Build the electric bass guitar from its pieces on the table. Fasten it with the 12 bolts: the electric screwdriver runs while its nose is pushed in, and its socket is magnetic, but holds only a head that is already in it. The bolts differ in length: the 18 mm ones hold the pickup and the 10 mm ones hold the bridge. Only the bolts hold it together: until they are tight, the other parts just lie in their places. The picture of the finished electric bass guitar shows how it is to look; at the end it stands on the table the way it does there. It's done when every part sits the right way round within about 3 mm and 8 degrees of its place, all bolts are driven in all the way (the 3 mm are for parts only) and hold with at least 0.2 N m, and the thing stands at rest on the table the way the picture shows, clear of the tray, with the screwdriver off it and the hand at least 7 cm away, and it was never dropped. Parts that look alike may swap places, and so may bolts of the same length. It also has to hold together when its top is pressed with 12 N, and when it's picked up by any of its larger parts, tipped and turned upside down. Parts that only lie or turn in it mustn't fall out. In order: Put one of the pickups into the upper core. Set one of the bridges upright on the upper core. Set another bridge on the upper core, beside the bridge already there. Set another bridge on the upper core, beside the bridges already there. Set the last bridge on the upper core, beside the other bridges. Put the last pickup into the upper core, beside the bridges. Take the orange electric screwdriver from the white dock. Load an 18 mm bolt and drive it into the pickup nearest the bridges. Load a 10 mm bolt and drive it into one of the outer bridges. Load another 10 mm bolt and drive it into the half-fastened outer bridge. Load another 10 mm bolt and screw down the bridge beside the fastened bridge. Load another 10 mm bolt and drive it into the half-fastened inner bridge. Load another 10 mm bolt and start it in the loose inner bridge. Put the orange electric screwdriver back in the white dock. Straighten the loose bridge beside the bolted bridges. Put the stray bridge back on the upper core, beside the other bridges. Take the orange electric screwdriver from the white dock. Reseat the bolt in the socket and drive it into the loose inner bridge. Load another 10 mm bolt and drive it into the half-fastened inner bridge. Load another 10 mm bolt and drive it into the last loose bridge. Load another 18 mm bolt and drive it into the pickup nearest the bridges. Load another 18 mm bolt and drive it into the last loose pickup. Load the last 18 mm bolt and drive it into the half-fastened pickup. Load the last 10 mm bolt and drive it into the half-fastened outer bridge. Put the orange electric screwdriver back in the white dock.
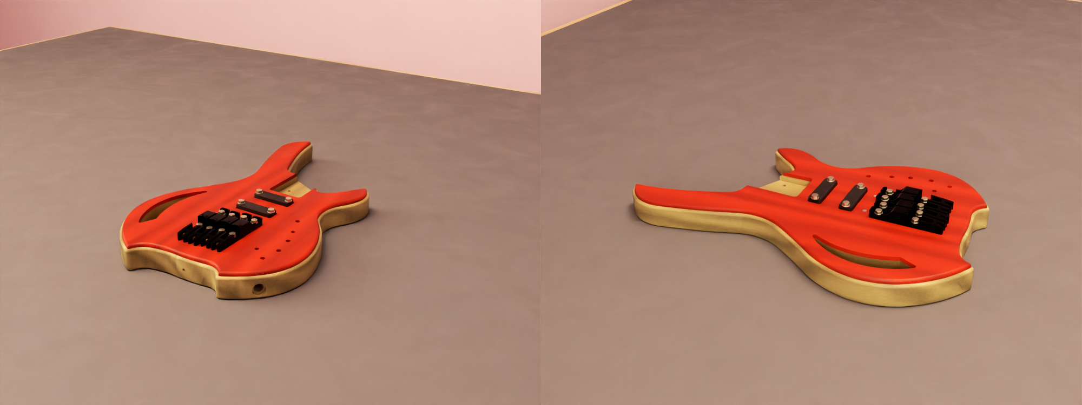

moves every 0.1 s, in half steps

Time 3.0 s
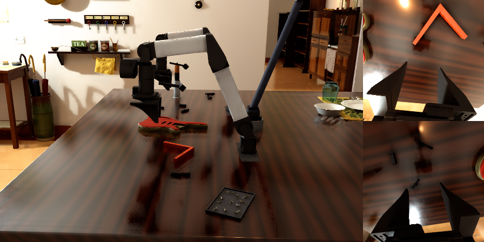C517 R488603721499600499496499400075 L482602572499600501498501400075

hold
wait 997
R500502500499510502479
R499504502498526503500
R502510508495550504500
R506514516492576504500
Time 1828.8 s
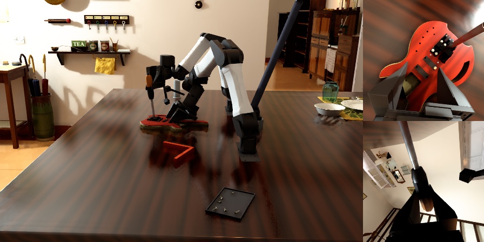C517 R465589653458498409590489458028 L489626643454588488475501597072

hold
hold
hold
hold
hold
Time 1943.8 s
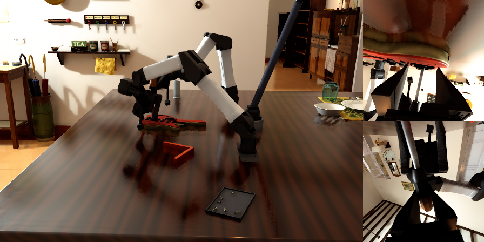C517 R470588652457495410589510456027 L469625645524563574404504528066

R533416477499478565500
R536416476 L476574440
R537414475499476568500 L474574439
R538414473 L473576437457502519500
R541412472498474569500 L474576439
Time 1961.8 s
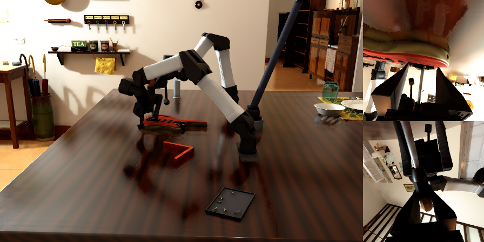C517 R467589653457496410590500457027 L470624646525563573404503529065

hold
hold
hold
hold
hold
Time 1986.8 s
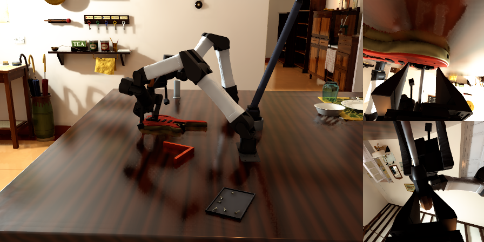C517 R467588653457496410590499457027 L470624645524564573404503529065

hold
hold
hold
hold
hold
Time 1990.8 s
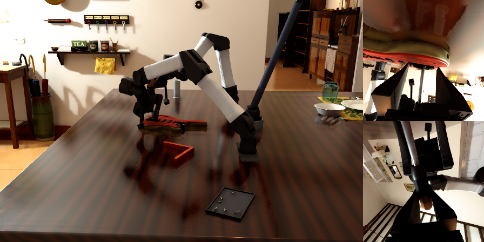C517 R467588653457496410590499457027 L470624645524564573404503529065

hold
hold
hold
hold
hold
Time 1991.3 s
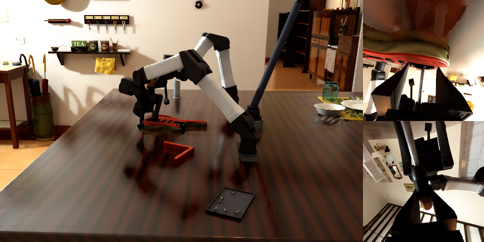C517 R467588653457496410590499457027 L470624645524564573404503529065

hold
hold
hold
hold
hold
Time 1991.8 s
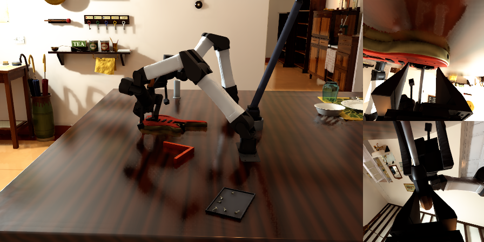C517 R467588653457496410590499457027 L470624645524564573404503529065

hold
hold
hold
hold
hold
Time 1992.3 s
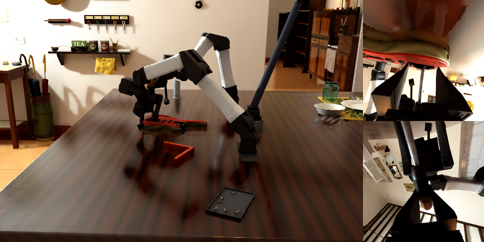C517 R467588653457495410590499457027 L470624645524564573404503529065

hold
hold
hold
hold
hold
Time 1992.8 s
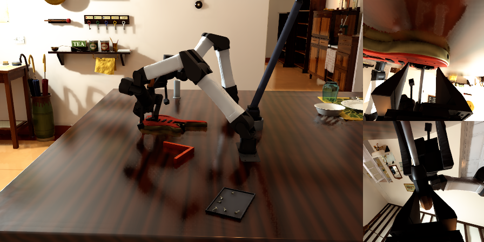C517 R467588653457496410590499457027 L470624645524564573404503529065

R496510502503502499500 L510546458
R498512503502500497500 L511546456
R498512503502500494500 L511548456
R498512503 L512548455471502497500
R498512503501500491500 L512550455
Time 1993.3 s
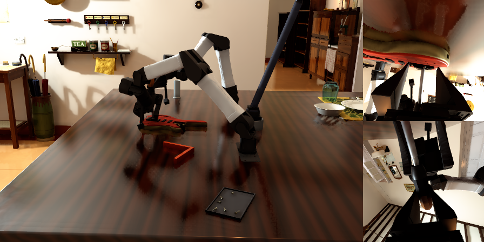C517 R466588653457496410590499457027 L470624645524564573404503529065

R497514505500500490500 L512552455468502497500
R495514507500500490500 L513552453
R497514508499500487500 L513554453
R498514510499498487500 L513554450466502496500
R498514510500498486500 L513556450
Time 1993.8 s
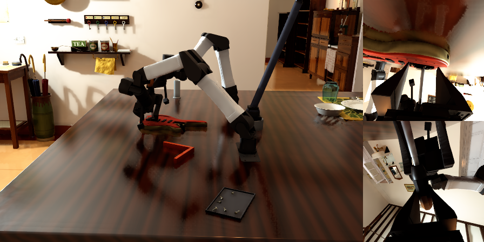C517 R466588654457496410590497457027 L470625645525564573404503529065

R496516512499498484500 L514558449465502498500
R498516510499500484500 L514560449465502498500
R496516512500500483500 L515560447
R498516513498500482500 L512560448462502498500
R498516513498500482500 L512562448
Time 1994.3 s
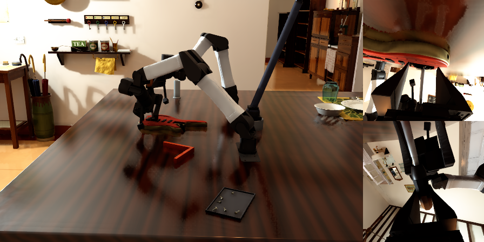C517 R465588655458496409591494458027 L470625645525564573404504529065

R499516516498500482500 L513564446
R499516516498500479500 L514566444461502497500
R499516516498500479500 L512566445
R497516518498500479500 L513566443
R497516518498500479500 L513568443460502499500
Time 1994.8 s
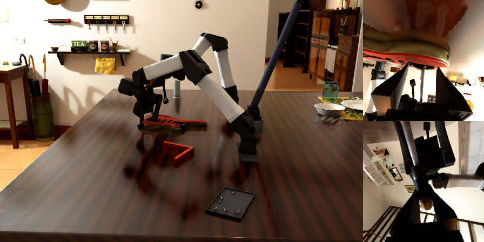C517 R464588655459496409591492459027 L470625645525564573404505529065

R496516517498502479500
hold
hold
hold
hold
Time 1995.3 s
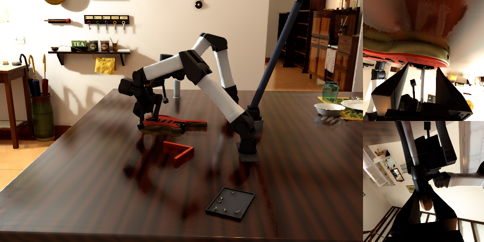C517 R464588656458496409590489459027 L470625645525564573404505529065

hold
hold
R505514506
hold
hold
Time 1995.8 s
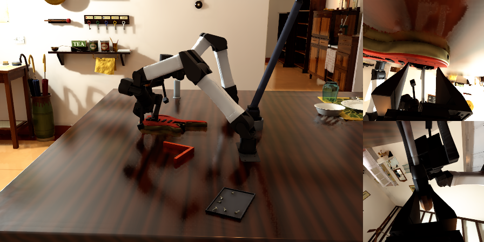C517 R463588657456497410589487457027 L470625645525564573404505529065

hold
hold
hold
hold
hold
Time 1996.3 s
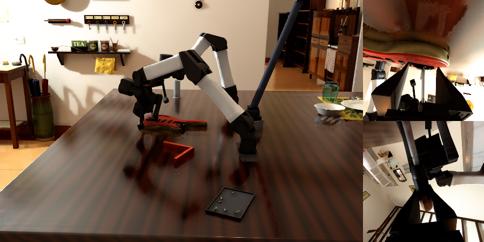C517 R463588657457497410589486457027 L470625645525564573404505529065

hold
hold
hold
hold
hold
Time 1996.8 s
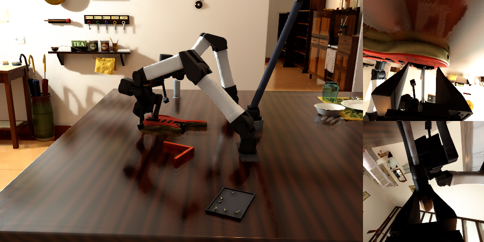C517 R463588657457497410590486458027 L470625645525564573404505529065

hold
hold
hold
hold
hold
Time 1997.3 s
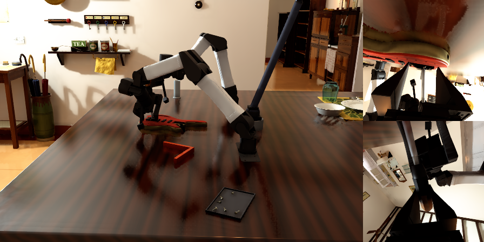C517 R463588657457497410590486458027 L470625645525564573404505529065

hold
hold
hold
hold
hold
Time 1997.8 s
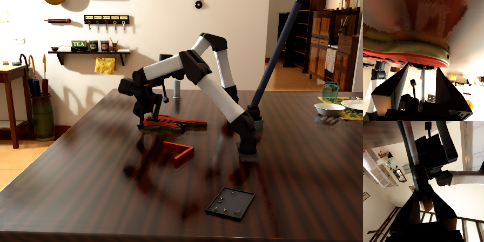C517 R463588658457497410590486458027 L470625645525564573404505529065

hold
hold
hold
hold
hold
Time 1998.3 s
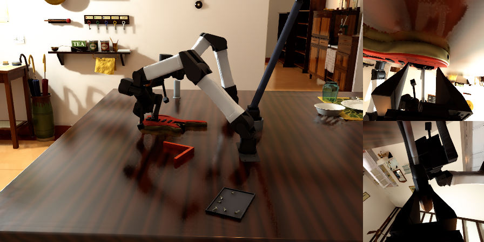C517 R463588658458497410590486458027 L470625645525564573404505529065

hold
hold
hold
hold
hold
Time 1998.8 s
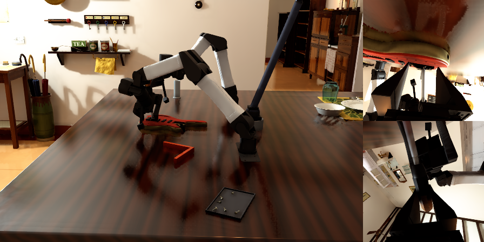C517 R464589658458498409590486458027 L470625645525564573404505529065

hold
hold
hold
hold
hold
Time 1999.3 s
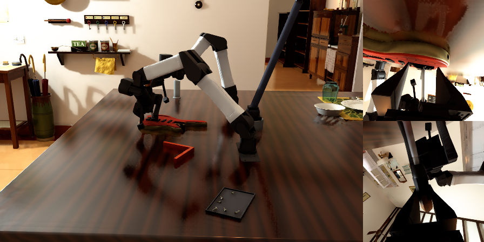C517 R464589658458498409590486458027 L470625645525564573404505529065

hold
hold
hold
hold
hold
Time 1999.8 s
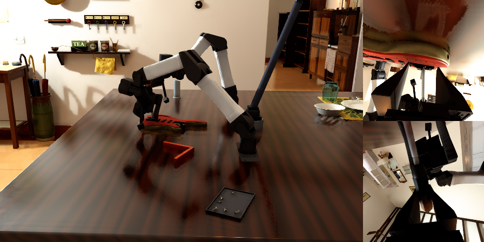C517 R464589658458498409590485458027 L470625645525564573404505529065

hold
hold
hold
hold
hold
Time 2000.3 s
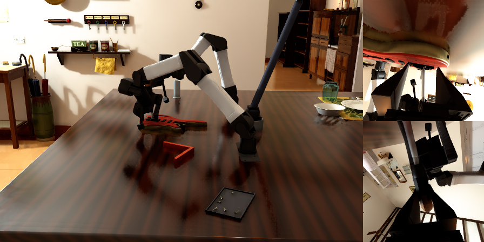C517 R464589658458498409590485458027 L470625645525564573404505529065

hold
hold
hold
hold
hold
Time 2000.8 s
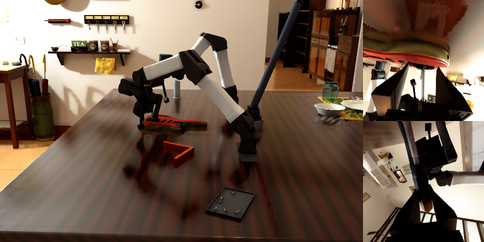C517 R464589658458498409590485459027 L470625645525564573404505529065

hold
hold
hold
hold
hold
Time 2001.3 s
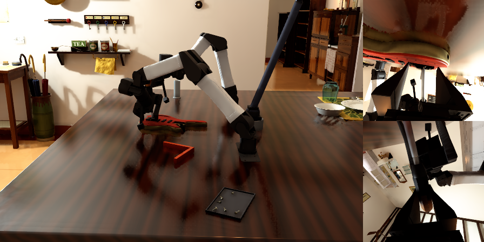C517 R464589658458498409590485459027 L470625645525564573404505529065

hold
hold
hold
hold
hold
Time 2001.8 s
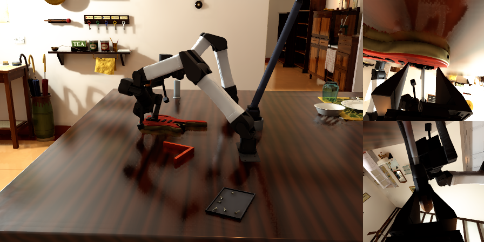C517 R464589658458498409590485458027 L470625645525564573404505529065

hold
hold
hold
hold
hold
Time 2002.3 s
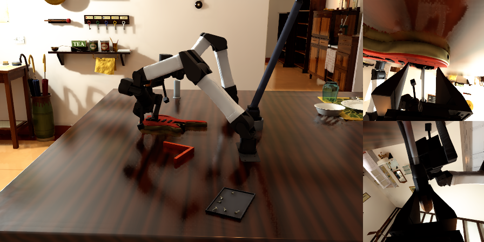C517 R464589658458498409590485458027 L470625645525564573404505529065

hold
hold
hold
hold
hold
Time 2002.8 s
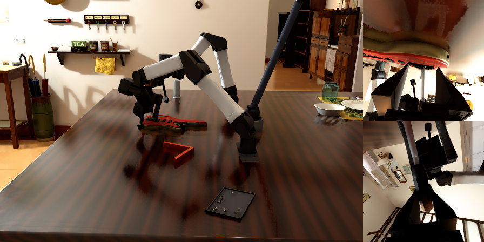C517 R464589658458498409590485458027 L470625645525564573404505529065

hold
hold
hold
hold
hold
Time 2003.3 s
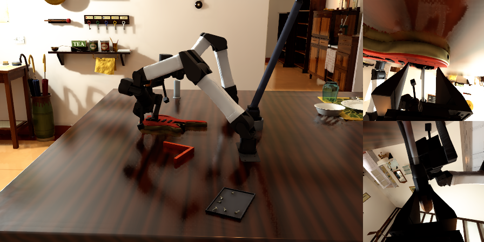C517 R464589658458498409590485458027 L470625645525564573404505529065

hold
hold
hold
hold
hold
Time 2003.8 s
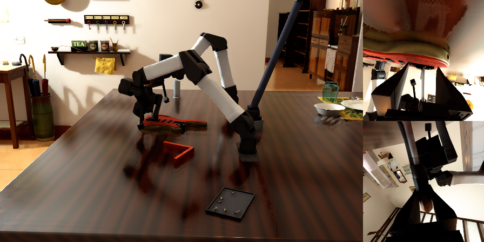C517 R464589658458498409590485458027 L470625645525564573404505529065

hold
hold
hold
hold
hold
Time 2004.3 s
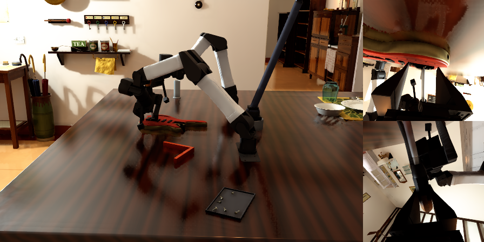C517 R464589658458498409590485458027 L470625645525564573404505529065

hold
hold
hold
hold
hold
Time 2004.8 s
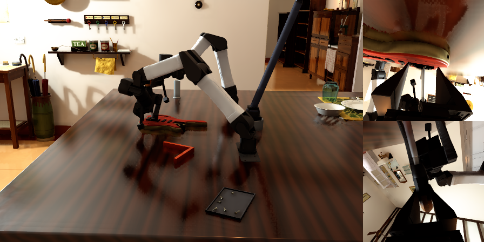C517 R464589658458498409590485458027 L470625645525564573404505529065

hold
hold
hold
hold
hold
